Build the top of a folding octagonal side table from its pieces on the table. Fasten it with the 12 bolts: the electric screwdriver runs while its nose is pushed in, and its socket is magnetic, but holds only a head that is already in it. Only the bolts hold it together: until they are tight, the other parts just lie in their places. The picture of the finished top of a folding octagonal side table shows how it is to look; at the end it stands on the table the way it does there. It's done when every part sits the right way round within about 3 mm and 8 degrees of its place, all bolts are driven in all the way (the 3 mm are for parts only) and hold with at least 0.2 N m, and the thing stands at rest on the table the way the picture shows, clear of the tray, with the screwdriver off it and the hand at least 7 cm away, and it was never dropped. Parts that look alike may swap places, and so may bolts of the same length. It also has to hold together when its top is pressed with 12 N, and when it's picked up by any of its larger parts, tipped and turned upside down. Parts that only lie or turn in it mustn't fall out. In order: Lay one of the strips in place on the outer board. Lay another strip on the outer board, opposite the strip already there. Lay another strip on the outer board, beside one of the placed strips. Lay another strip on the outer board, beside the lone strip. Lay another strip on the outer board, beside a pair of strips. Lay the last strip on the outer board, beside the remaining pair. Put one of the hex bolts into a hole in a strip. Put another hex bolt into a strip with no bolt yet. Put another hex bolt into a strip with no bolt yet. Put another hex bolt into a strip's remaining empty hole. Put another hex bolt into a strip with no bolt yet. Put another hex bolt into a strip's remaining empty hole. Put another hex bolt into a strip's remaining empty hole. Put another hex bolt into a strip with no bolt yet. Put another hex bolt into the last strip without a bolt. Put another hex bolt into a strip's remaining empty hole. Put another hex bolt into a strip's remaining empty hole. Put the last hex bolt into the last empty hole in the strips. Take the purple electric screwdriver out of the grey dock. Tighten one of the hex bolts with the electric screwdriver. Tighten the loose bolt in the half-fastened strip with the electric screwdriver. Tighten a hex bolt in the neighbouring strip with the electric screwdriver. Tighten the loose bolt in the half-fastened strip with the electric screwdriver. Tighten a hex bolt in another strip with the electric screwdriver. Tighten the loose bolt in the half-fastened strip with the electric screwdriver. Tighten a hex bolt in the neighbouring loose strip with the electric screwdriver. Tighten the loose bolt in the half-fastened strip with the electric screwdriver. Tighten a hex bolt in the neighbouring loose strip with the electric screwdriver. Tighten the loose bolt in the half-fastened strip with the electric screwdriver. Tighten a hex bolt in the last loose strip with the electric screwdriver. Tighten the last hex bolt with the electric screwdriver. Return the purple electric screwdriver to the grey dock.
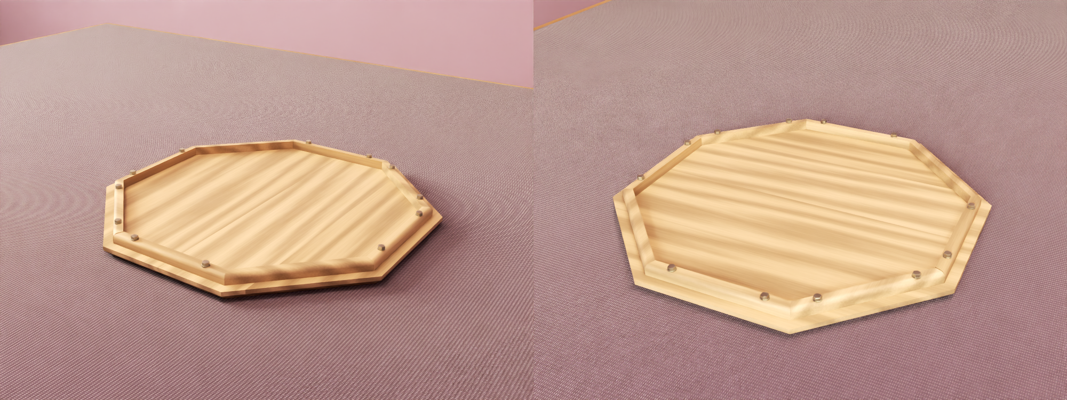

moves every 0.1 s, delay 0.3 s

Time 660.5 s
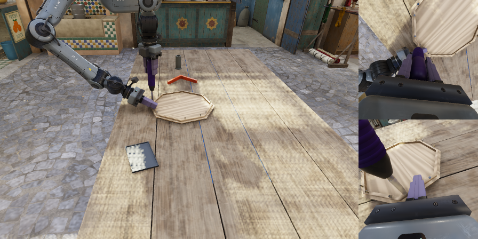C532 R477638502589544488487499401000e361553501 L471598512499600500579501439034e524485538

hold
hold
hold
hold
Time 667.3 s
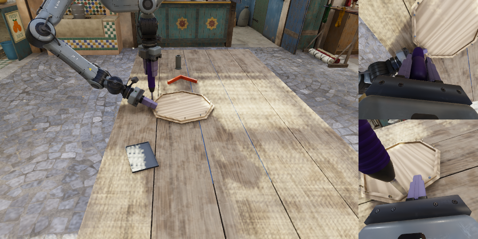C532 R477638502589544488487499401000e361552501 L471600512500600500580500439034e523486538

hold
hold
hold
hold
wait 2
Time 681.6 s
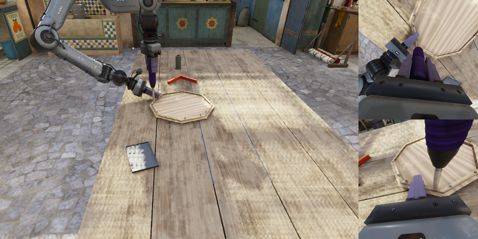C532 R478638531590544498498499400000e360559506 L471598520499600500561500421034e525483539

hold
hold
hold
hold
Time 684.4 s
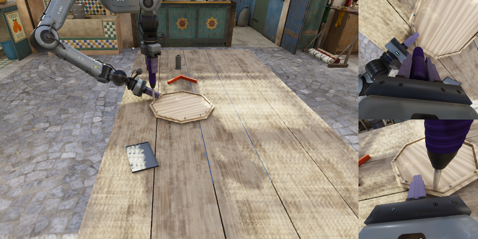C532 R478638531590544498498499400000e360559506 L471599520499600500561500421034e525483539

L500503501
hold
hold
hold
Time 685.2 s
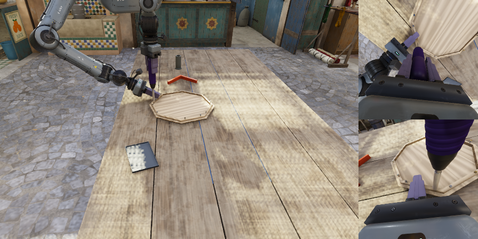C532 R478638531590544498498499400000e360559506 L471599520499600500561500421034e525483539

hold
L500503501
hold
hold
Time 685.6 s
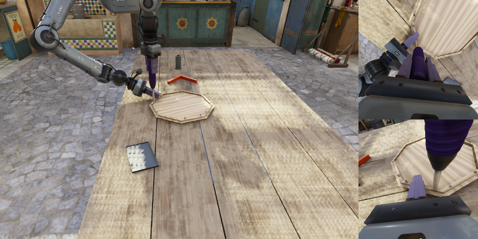C532 R478638531590544498498499400000e360559506 L471600520500600500561500421034e525484539

hold
L500503500
hold
hold
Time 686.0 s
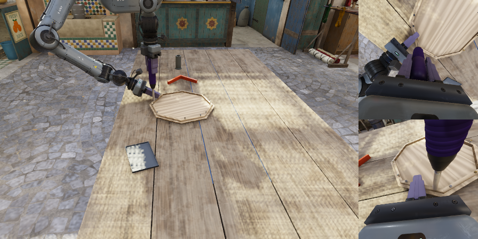C532 R478638531590544498499499400000e360559506 L471600520500600500561500421034e525484539

hold
hold
hold
L500504500
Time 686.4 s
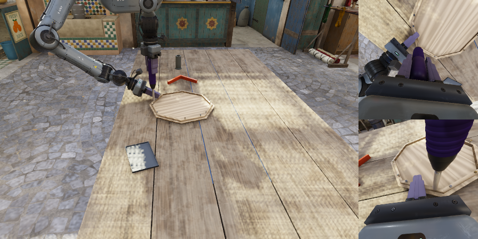C532 R478638531590544498498499400000e360559506 L471600520500600500561500421034e525484539

hold
L500503501
hold
hold
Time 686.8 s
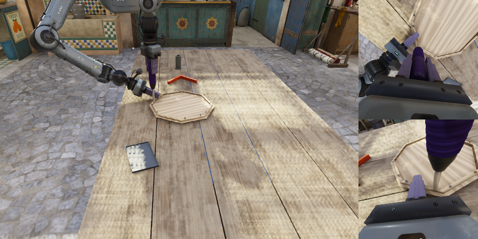C532 R478638531590544498498499400000e360559506 L471600520500600500561501421034e524484539

hold
hold
hold
hold
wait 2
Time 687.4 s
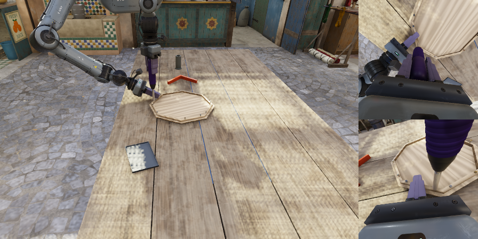C532 R478638531590544498499499400000e360559506 L471600520500600500561500421034e525484539

hold
hold
hold
hold
hold
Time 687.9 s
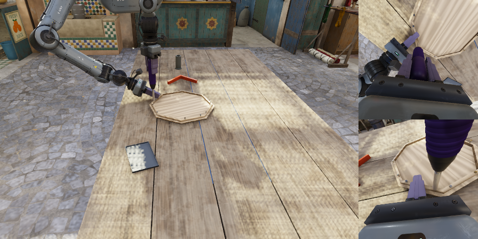C532 R478638531590544498499499400000e360559506 L471600520500600500561500421034e525484539

hold
hold
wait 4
L500502501
L500499501
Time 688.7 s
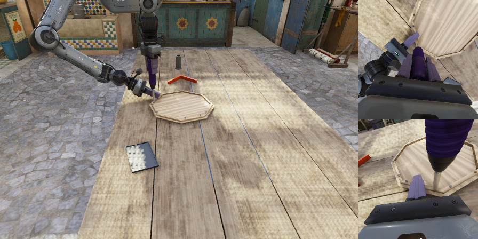C532 R478638531590544498499499400000e360559506 L471600520500600500561500421034e525484539

L500496501
L500493501
L500490500
L500487500
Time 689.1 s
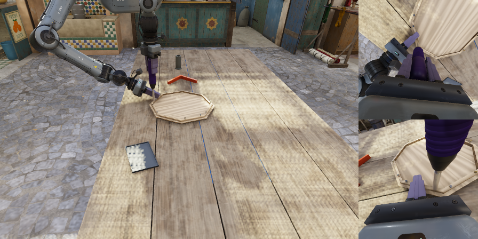C532 R478638531590544498499499400000e360559506 L471599520500600500561500421034e525483539

R498505500 L500489500
L502487500
L506481499e506484508
L512474498
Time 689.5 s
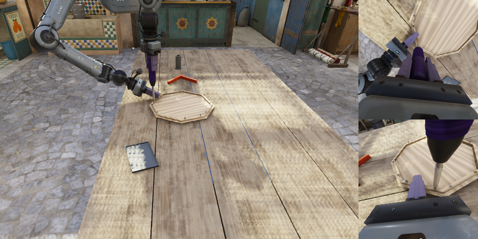C532 R478638531590544498499499400000e360559506 L471596520500600500561500421034e526481540

L521467496
L528462495
L532461495e524472527
L533464497
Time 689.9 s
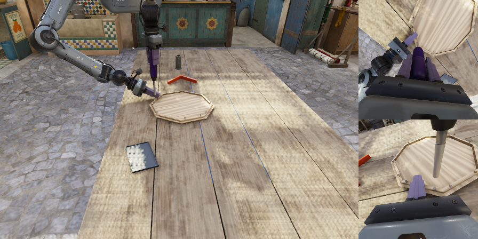C532 R477638531590544498499499400000e360559506 L474588520500600500561500421034e529475544

L534472501
R498506501 L531482506
L519492514
L504502521e508497510
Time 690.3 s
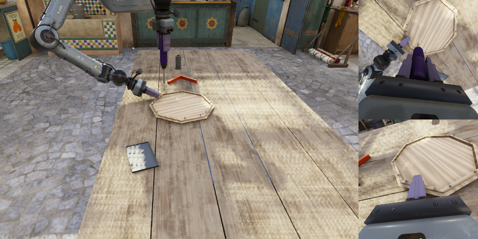C532 R478638531590544498499499400000e361559506 L487571518499600500561500421034e540464555

L488515524
L477524525
L473531523
R497505500 L474534519e481520473
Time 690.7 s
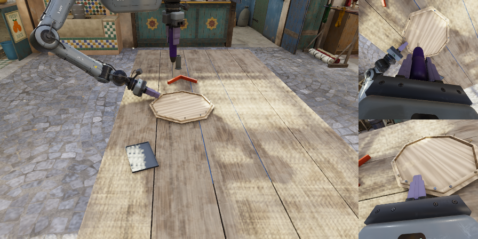C532 R478638531590544498498499400000e361559507 L496567524499600499561500421034e547461563

L476535517
L480532515
L487523510
L493513505
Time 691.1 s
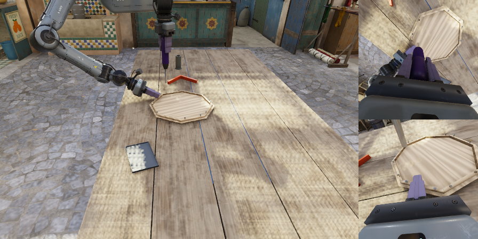C532 R478638531590544498498499400000e360559506 L485581534500600500561500421034e541468554

L496507502
L498503502e495500498
hold
hold
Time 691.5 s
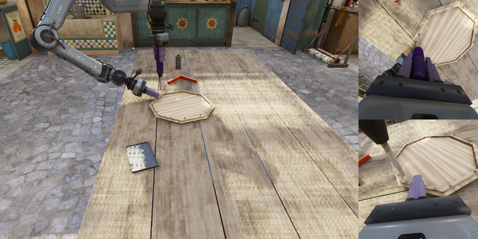C532 R477638531590544498498499400000e360559506 L479592538500600500561500421034e536477546

L500499500
hold
hold
hold
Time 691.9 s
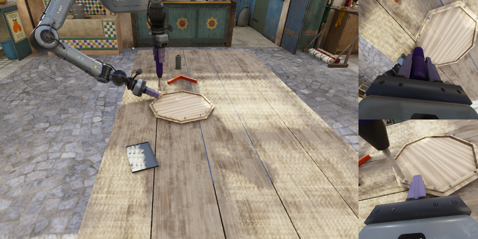C532 R477638531590544498498499400000e360559506 L478593539500600500561500421034e534477545

hold
hold
hold
hold
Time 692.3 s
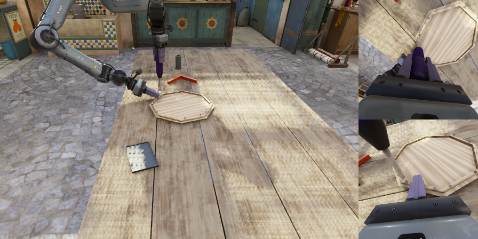C532 R477638531590544498498499400000e360559506 L478593538500600500561500421034e535477545

hold
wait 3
L500500500
L500502500
L500504500
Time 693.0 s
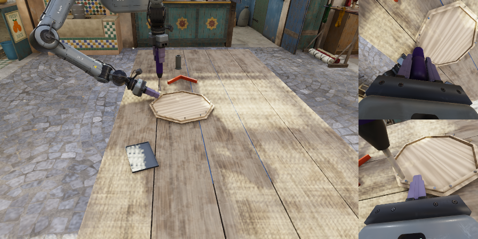C532 R477638531590544498498499400000e360559506 L478593538500600500561500421034e535477545

L500504500
L501504499
L501504499
L501504500
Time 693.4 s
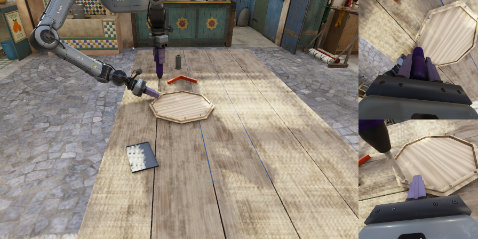C532 R477638531590544498498499400000e360559506 L479594538500600500561500421034e535478545

L500503501
L500502501
L500502501
L500502501
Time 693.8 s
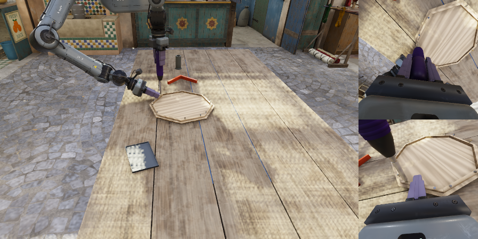C532 R477638531590544498499499400000e360559506 L479596538500600500561500421034e535480544

L500503501
hold
hold
L500502501
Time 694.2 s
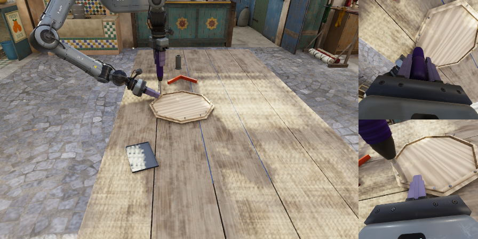C532 R477638531590544498499499400000e360559506 L479597538500600500561500421034e535481544

L500503501500500500500
hold
hold
hold
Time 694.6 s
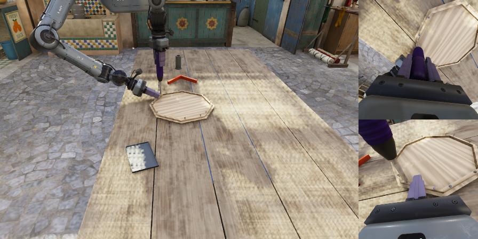C532 R477638531590544498499499400000e360559506 L479597538499600499561500421034e535481544

L500502500
hold
hold
L500502500
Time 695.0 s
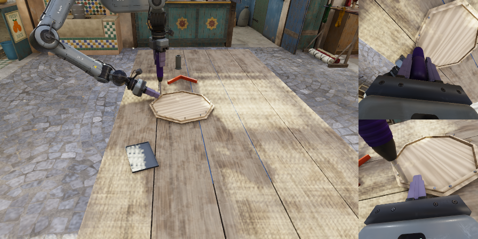C532 R477638531590544498498499400000e360559506 L479598538499600500561500421034e535481544

hold
L500503501
hold
hold
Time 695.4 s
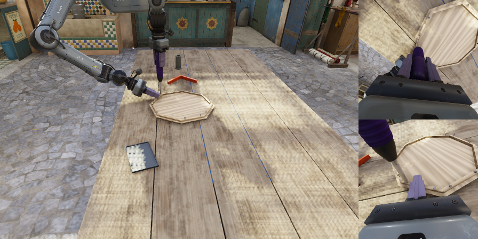C532 R477638531590544498498499400000e360559506 L479598538500600500561500421034e534481544

L500502500
hold
hold
hold
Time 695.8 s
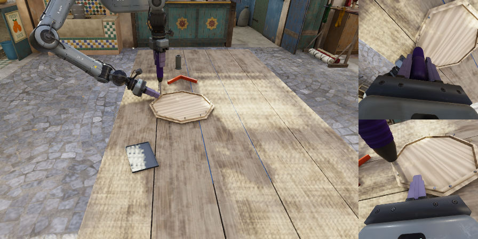C532 R477638531590544498498499400000e360559506 L479598538500600499561500421034e534482544

hold
hold
L500502500
hold
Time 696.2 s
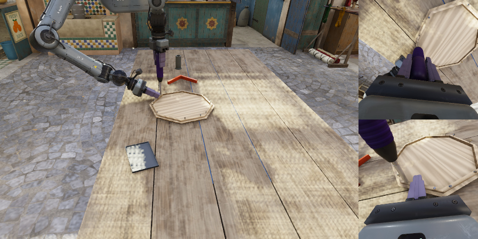C532 R477638531590544498498499400000e360559506 L479598538500600500561500421034e534482544

hold
L500503501
hold
hold
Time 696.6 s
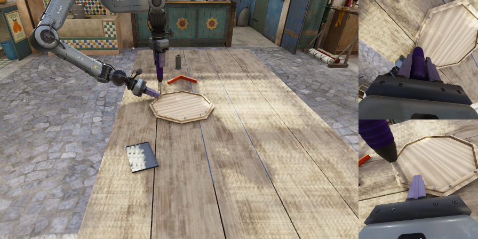C532 R477638531590544498498499400000e360559506 L479598538500600500561500421034e534482544

L500502500
hold
hold
hold
